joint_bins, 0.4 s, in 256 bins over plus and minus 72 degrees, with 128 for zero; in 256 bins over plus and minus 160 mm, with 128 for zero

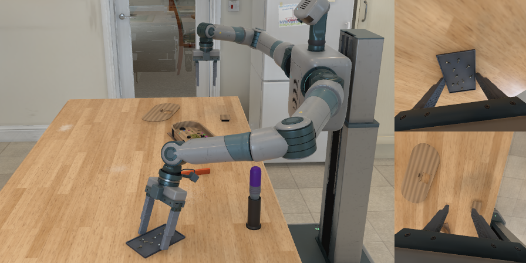R joints 102 80 -87 118 -81 102 129, 453 -474 942, 0 0 -100, -100 0 0, 70. L joints 89 67 -101 87 -110 68 -114, 661 604 777, 28 24 -93, -65 76 0, 96. Torso joints 586. Base. Camera 563 1777 1562, -3 -93 -36, -100 3 -1

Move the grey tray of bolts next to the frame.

128 128 128 128 128 128 128 139 133 129 131 130 130 134 126 179 128 128 128 128
